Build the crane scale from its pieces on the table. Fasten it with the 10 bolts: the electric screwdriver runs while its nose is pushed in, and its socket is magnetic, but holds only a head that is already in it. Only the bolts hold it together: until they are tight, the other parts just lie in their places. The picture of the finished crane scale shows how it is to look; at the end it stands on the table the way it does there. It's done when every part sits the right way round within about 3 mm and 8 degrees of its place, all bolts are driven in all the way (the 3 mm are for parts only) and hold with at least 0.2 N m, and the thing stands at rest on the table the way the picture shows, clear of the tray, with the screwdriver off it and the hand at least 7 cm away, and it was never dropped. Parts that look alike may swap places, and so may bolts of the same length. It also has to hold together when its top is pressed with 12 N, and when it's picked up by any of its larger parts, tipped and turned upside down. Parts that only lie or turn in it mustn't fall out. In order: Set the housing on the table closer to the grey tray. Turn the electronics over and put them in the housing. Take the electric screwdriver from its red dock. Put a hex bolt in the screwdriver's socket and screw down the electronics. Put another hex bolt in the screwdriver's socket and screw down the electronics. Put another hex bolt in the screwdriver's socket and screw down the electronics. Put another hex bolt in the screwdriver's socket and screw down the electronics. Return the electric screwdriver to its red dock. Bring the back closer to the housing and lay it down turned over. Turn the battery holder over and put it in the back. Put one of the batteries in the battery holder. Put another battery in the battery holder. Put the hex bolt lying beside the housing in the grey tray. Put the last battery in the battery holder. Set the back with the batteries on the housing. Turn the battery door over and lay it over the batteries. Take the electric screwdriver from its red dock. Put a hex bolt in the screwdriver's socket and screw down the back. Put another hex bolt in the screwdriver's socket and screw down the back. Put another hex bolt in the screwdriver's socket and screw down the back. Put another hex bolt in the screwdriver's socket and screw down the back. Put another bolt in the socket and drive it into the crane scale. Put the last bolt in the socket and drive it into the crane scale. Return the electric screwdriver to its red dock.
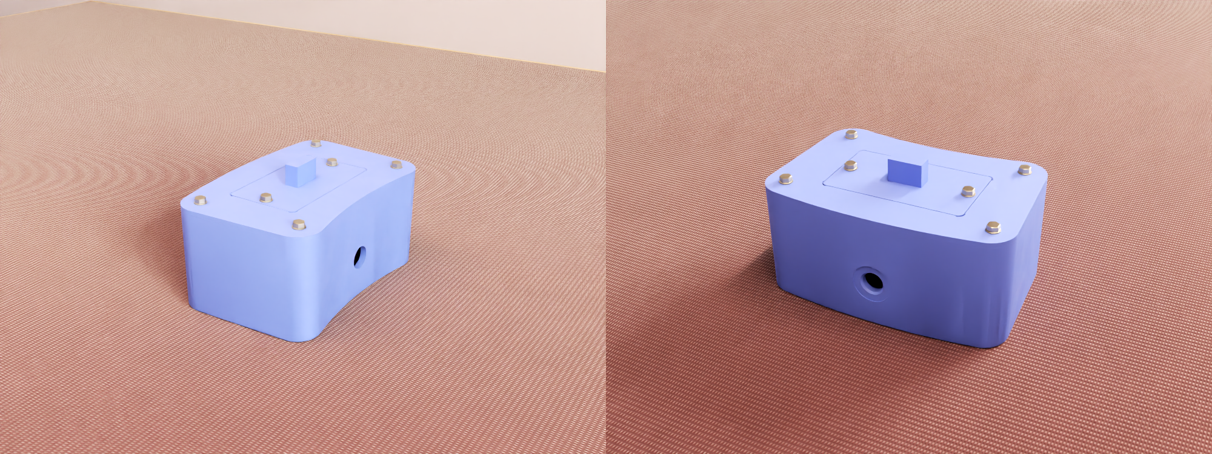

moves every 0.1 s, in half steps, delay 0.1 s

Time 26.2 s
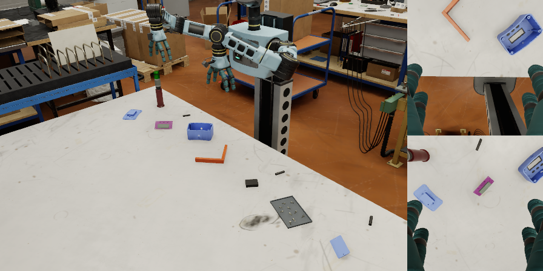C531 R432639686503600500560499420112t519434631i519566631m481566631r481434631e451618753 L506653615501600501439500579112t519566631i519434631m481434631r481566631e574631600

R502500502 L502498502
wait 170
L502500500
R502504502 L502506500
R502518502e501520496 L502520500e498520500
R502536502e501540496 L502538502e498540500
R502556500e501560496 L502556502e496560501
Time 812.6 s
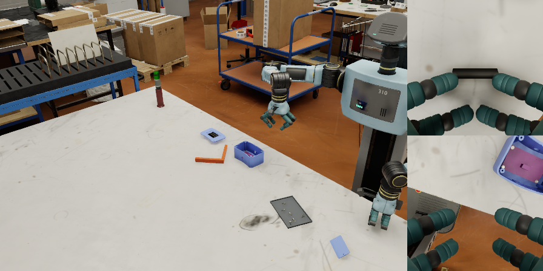C531 R565693581498600498415499553036t519474610i519526610m481526610r481475610e569657654 L634735477494600503546500589030t519523609i519477609m481491607r481509607e714667475

L502480500
L500480500
hold
hold
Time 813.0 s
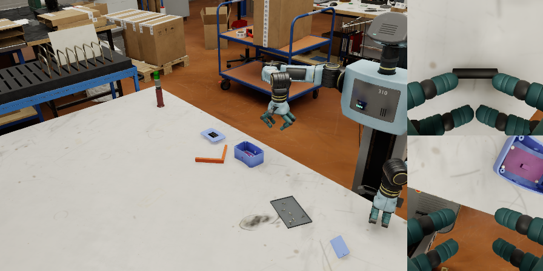C531 R565693581498600498415499553036t519474610i519526610m481526610r481475610e569657654 L634732477494600503546500589030t519523609i519477609m481491607r481508607e714666475

hold
hold
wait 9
L502488500
L502476500
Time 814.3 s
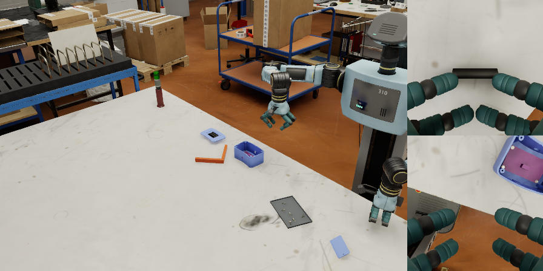C531 R565693581498600498415499553036t519474610i519526610m481526610r481475610e569657654 L634731477494600503546500589030t519523609i519477609m481491607r481508607e714666475

L502454502
L499436504
L499414504
L499396504
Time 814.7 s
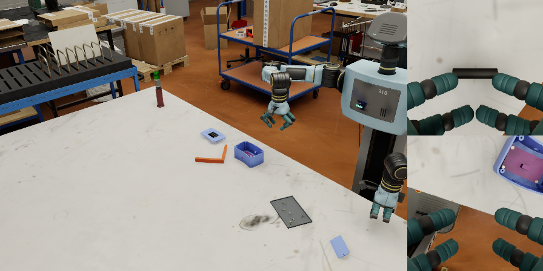C531 R565693581498600498415499553036t519474610i519526610m481526610r481475610e569657654 L634725477493600503545500589030t519523609i519477609m481491607r481508607e715665475

L502388502
L502390500
L502406500
L500426500
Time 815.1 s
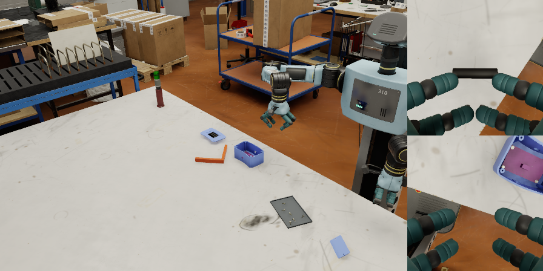C531 R565693581498600498415499553036t519474610i519526610m481526610r481475610e569657654 L634709477493600503545500589029t519523609i519477609m481491607r481508607e715660475

L502452500
hold
L502488500
hold
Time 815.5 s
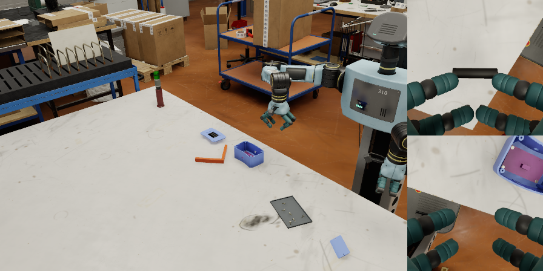C531 R565693581498600498415499553036t519474610i519526610m481526610r481475610e569657654 L634699477493600503545500589029t519523609i519477609m481491607r481508607e714658475

hold
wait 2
B500499500
B500495500
B501488500
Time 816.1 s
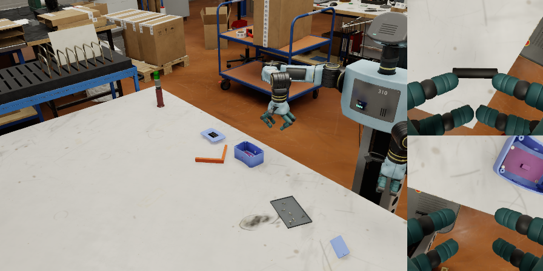C531 R565693581498600498415499553036t519474610i519526610m481526610r481475610e569657654 L634699477494600503545500589029t519523609i519477609m481491607r481508607e713658475

B502480500
B502472500
B502465500
B503458500
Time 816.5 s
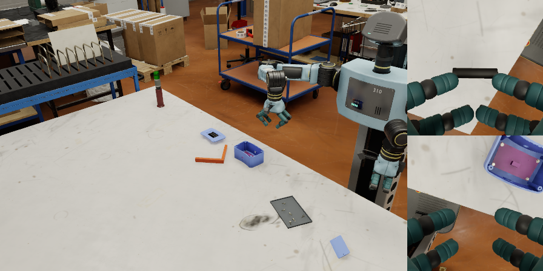C531 R561693585498600498415499553036t519474610i519526610m481526610r481475610e564657660 L630699481493600504545500589029t519523609i519477609m481491607r481508607e708658481

B503452500
B504446500
B504441500
L499498504 B505436500
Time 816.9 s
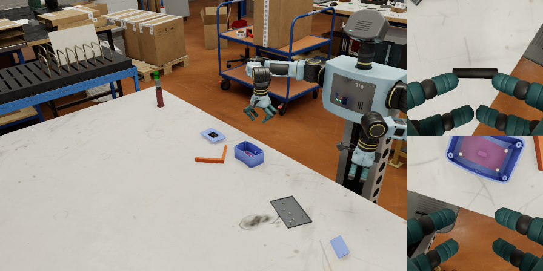C531 R547693601498600498415499553036t519474610i519526610m481526610r481475610e550657675 L615699498494600504545500589029t519523609i519477609m481491607r481508607e695658495

B505433500
B505430501
B505428501
B505427500
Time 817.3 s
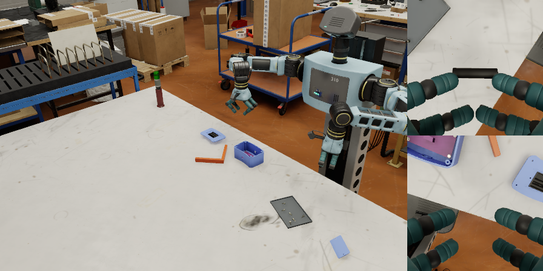C531 R528693622498600498415499553036t519474610i519526610m481526610r481475610e531657696 L596699519494600503545500589029t519523609i519477609m481491607r481508607e676658516

B505427500
B505428500
B505429500
B504431500
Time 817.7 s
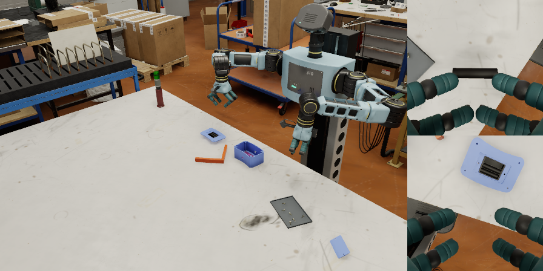C531 R509693643498600498415499553036t519474610i519526610m481526610r481475610e510657719 L578699539494600503545500589029t519523609i519477609m481491607r481508607e655658540

B504434500
B504439500
B504444500
B504449500
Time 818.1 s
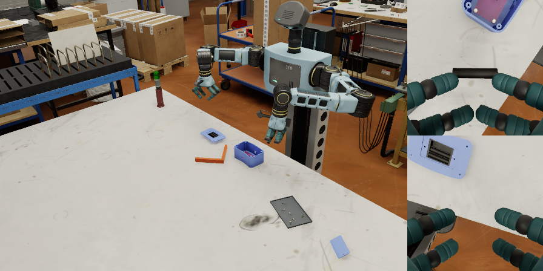C531 R490693664498600498415500553036t519474610i519526610m481526610r481475610e491657740 L559699561494600503545500589029t519523609i519477609m481491607r481508607e636658561

B503454500
B503461500
B502468501
B502475500
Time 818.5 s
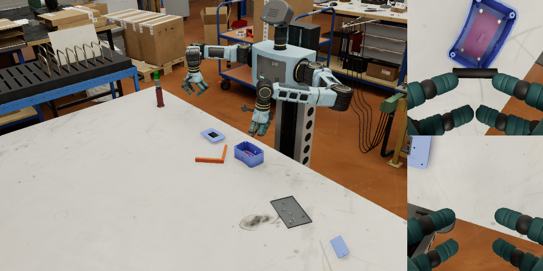C531 R474693682498600498415500553036t519474610i519526610m481526610r481475610e478657755 L543699578494600503545500589029t519523609i519477609m481491607r481508607e623658575

B501483500
B501491500
hold
hold
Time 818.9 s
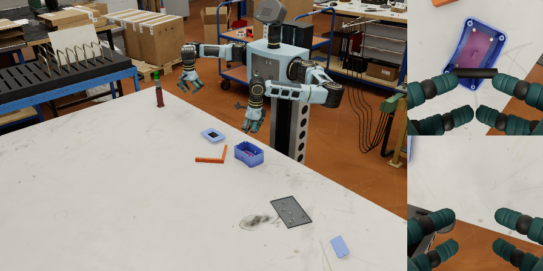C531 R469693687498600498415500553036t519474610i519526610m481526610r481475610e473657760 L538699584494600503545500589029t519523609i519477609m481491607r481508607e618658581

hold
Li500505497
hold
hold
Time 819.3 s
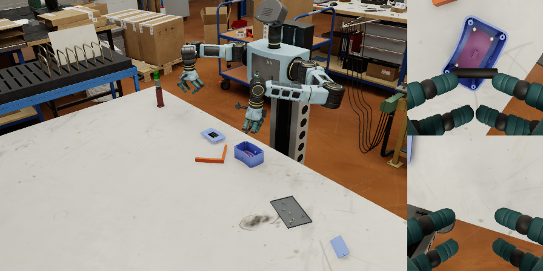C531 R469693687498600498415499553036t519474610i519526610m481526610r481475610e473657760 L538699583494600503545500589029t519523609i519477609m481491607r481508607e618658581

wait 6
Li500505498
hold
hold
L493502513500494498500
L483506527500486498500
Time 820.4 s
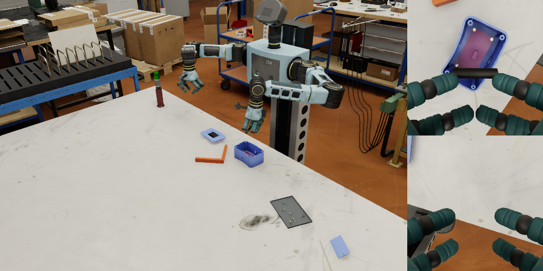C531 R469693687498600498415499553036t519474610i519526610m481526610r481475610e473657760 L538699583494600503545500589029t519523609i519477609m481491607r481508607e618658581

L466510550501474496500
L450510570501462494500
L434512587502452492500
L426516598504446491500
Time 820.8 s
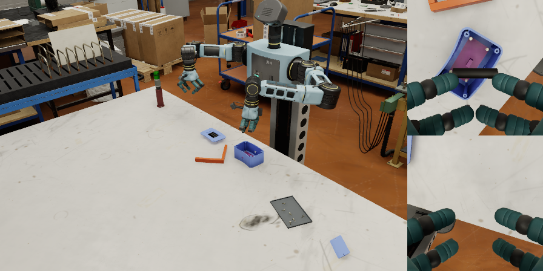C531 R469693687498600498415499553036t519474610i519526610m481526610r481475610e473657760 L535700588495600503537499593029t519523609i519477609m481491607r481508607e612658581

L421518603504444491500
L421520605504442491500
L418520606502440492500
L418520608500440492500e384498543
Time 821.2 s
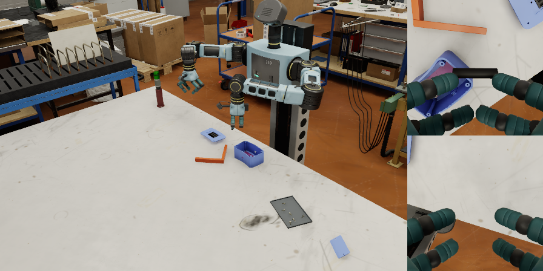C531 R469693687498600498415499553036t519474610i519526610m481526610r481475610e473657760 L521703605500600504504496600029t519523609i519477609m481491607r481508607e595659583

L420518609500440492500
L422516607498440491500
L425520604498440491500
L428524596498442491500
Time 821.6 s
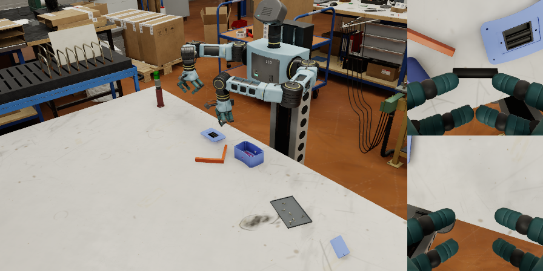C531 R469693687498600498415499553036t519474610i519526610m481526610r481475610e473657760 L508706622505600505471497596029t519523609i519477609m481491607r481508607e577658591

L442540578499452494500
L458556559499466496500
L477570534500480500500
L489578516
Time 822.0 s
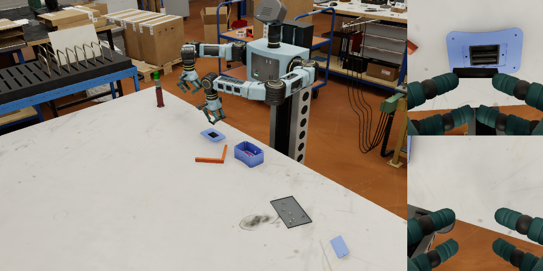C531 R469693687498600498415499553036t519474610i519526610m481526610r481475610e473657761 L497712636509599505445501584029t519523609i519477609m481491607r481508607e563660601

L497576506
L499564504
L502544502
Lt500496498i500505498m500501500
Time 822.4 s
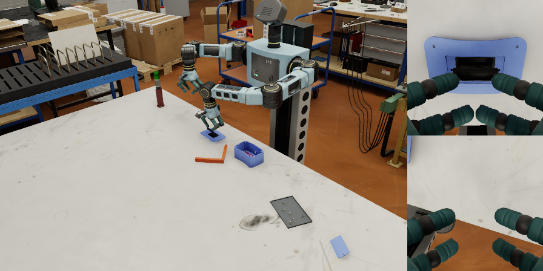C531 R469693687498600498415499553036t519474610i519526610m481526610r481475610e473657761 L496724638509599505442501581029t519523609i519478609m481491607r481508607e562666604

hold
hold
hold
Li500506497
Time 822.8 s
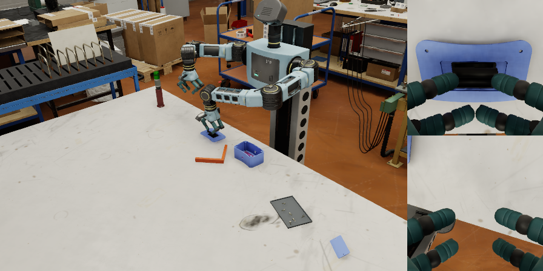C531 R469693687498600498415500553036t519474610i519526610m481526610r481475610e473657761 L496727638508600506442500581029t519522609i519477610m481492607r481508607e562667604

hold
hold
hold
hold
hold
hold
hold
hold
hold
hold
hold
hold
Lt500497499
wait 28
L504502501
L508510502
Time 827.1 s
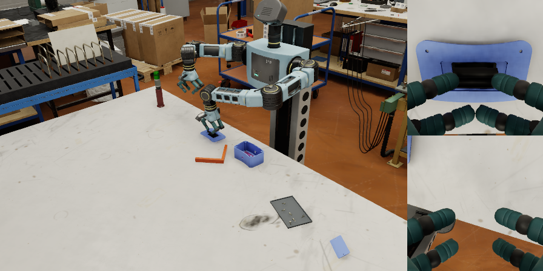C531 R469693687498600498415500553036t519474610i519526610m481526610r481475610e473657761 L496727638508600506442500581029t519523609i519477609m481492607r481508607e562667604

L510514502502500500500
L508514502
L506510501
L504506501
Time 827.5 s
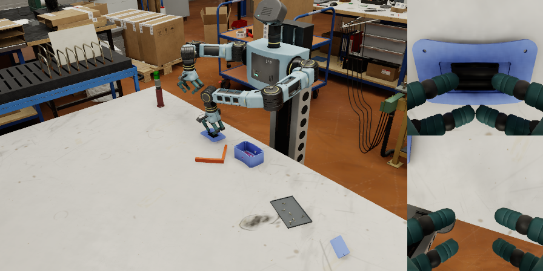C531 R469693687498600498415500553036t519474610i519526610m481526610r481475610e473657761 L496729639508599506442500581029t519523609i519477609m481492607r481508607e562668603

hold
hold
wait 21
L504502501
hold
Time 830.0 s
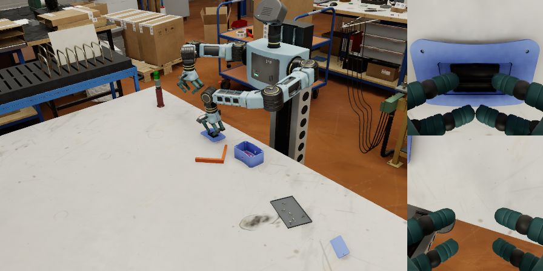C531 R469693687498600498415500553036t519474610i519526610m481526610r481475610e473657761 L496730639508599506442499581029t519523609i519477609m481492607r481508607e562668603

L504504499
L502504498
hold
L503502496
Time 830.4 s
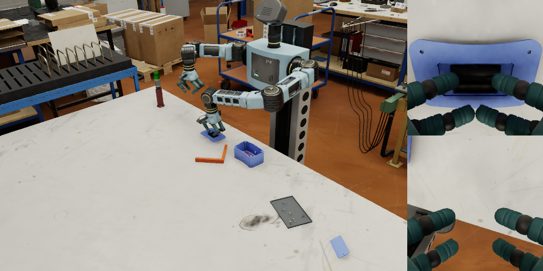C531 R469693687498600498415500553036t519474610i519526610m481526610r481475610e473657761 L497730639508599506442499581029t519523609i519477609m481492607r481508607e562669603

hold
L505502497
L504504499
L504506501
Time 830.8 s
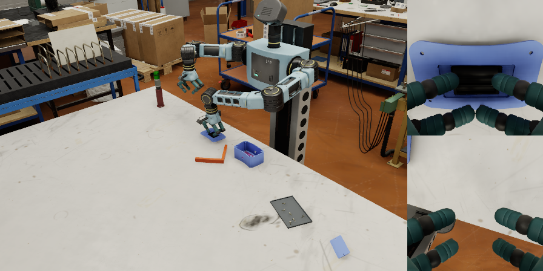C531 R469693687498600498415500553036t519474610i519526610m481526610r481475610e473657761 L497731638508599506442499581029t519523609i519478609m481492607r481508607e563669603

L504508501
hold
L502504500
hold
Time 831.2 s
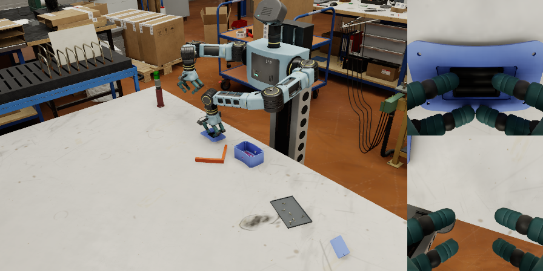C531 R469693687498600498415500553036t519474610i519526610m481526610r481475610e473657761 L497732638508599506442499581029t519523609i519478609m481492607r481508607e563670603

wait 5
Lt500498499i500503498
Lt500499500i500501500
Lt500502500i500498500m500498500r500502500
Lt500503501i500497501m500496500r500504500
Lt500506503i500494503m500488501r500512501
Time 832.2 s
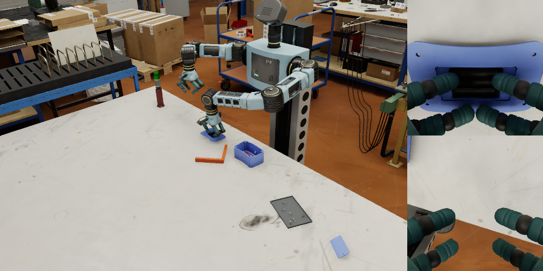C531 R469693687498600498415500553036t519474610i519526610m481526610r481475610e473657761 L497732638508599506442499581030t519523609i519477609m481491607r481509607e563670603

Li500493504m500485503r500515503
Lt500505503i500493504m500487503
Lr500508502
L502500498t500503502m500496501
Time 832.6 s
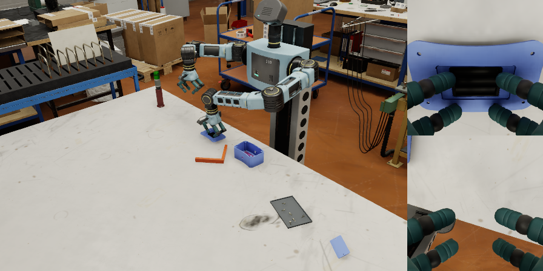C531 R469693687498600498415500553036t519474610i519526610m481526610r481475610e473657761 L497732639508600506442499581036t519527611i519474611m481477609r481523609e563669603

L502488498i500494503
L501474496t500504502
L493456493t500501500i500499500
L490442490t500496498i500506497m500503499r500497499
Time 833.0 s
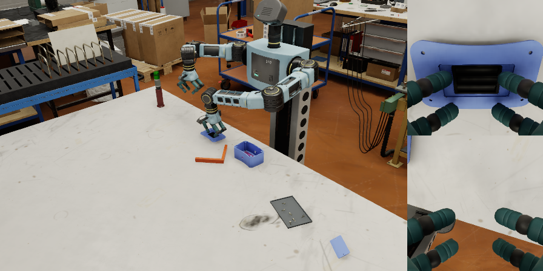C531 R469693687498600498415500553036t519474610i519526610m481526610r481475610e473657760 L497730638508600506442499581042t519529613i519471613m481475610r481525610e563669603

L488440489t500495497i500508496m500504498r500495498
L490448490
L493468493t500500499i500499499m500497501r500503501
hold
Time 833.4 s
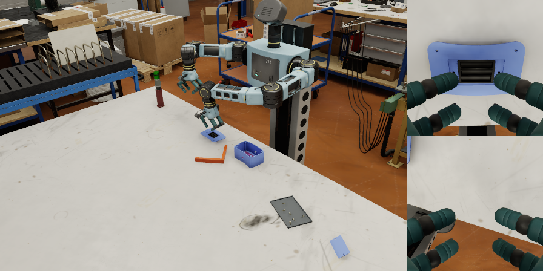C531 R469693687498600498415500553036t519474610i519526610m481526610r481475610e473657761 L494721636508599506442499581031t519525610i519477610m481478608r481521608e562665603

L500494498
hold
hold
hold
hold
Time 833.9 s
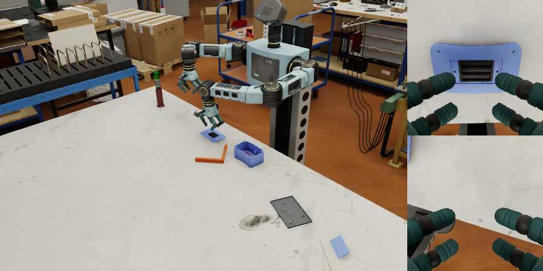C531 R469693687498600498415500553036t519474610i519526610m481526610r481475610e473657761 L494720636508599506442499581035t519526610i519474610m481474610r481526610e561664603

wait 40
Lt500502502i500498502m500498502r500502502
Lt500510512i500490512m500490512r500510512
Lt500525519i500475520m500475520r500525520
Lt500536515i500462516m500462516r500538516
Lt500530508i500470510m500470510r500530510
Lt500515503i500485504m500485504r500515504
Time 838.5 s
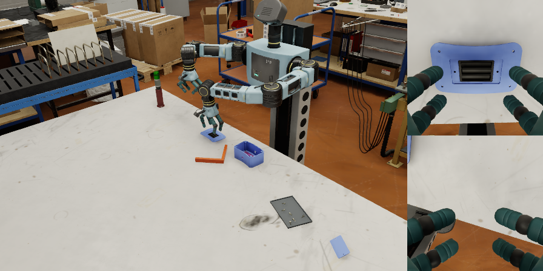C531 R469693687498600498415500553036t519474610i519526610m481526610r481475610e473657761 L494720636508599506442499581082t519550629i519452628m481452628r481548628e561664603

hold
Lt500500501i500497500m500497500r500502500
hold
hold
Li500499500m500499500
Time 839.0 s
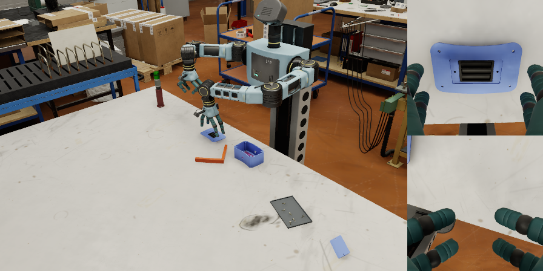C531 R469693687498600498415500553036t519474610i519526610m481526610r481475610e473657761 L494720636508599506442499581112t519566631i519434631m481435631r481565631e561664603

L504498501502506502500t500491500i500509500m500510500r500491500
R500498500 L504492503503526507500t500497500i500504501m500504501r500496501
R498498500 L501484504506550511500t500495502i500509503m500509503r500491503
L501474506509574518500t500496501i500509502m500508502r500491502
